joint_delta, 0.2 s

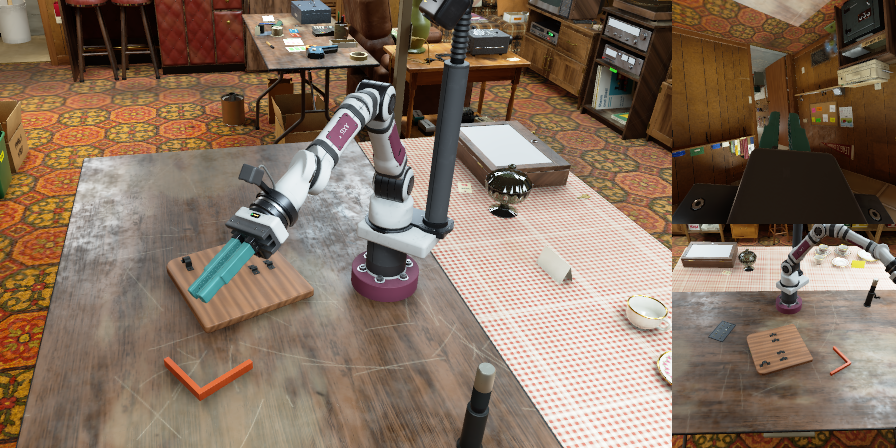R joints -7 29 73 138 -20 67, 671 31 422, 92 -10 -38, 18 97 17, 10. Camera 1142 506 932, -74 -42 -52, -51 86 3

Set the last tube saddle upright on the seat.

R448523473520460538500
